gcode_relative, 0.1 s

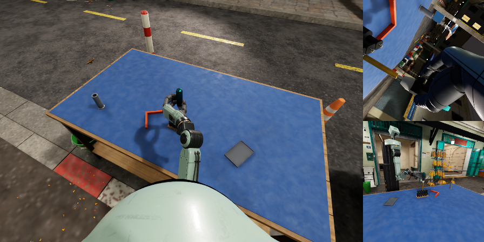R 657 -45 244, 92 -37 -13, 36 93 -5, 24, tips 18 30 149, 28 73 150, 5 74 149, -16 72 146. Base. Camera 105 -7 809, 61 -6 -79, -10 -100 0

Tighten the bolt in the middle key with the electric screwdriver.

G91 G1 X0.4 Y0.4 Z0.1 A0.0 B0.0 C0.0 S8.5
